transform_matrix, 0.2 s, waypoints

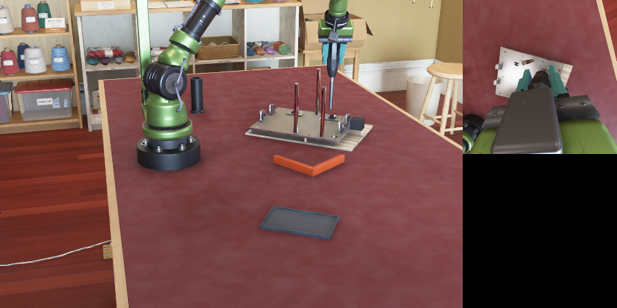R 517 157 206, 10 36 -93, 97 -26 0, 37. Camera -162 -1522 617, 20 91 -37, 98 -22 -1
matrix: 0.241 0.965 0.100 0.517 0.896 -0.261 0.360 0.157 0.374 0.003 -0.928 0.206; gripper: 0.037

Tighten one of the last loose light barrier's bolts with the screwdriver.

matrix: 0.241 0.965 0.100 0.514 0.896 -0.261 0.360 0.154 0.373 0.003 -0.928 0.202; gripper: 0.020
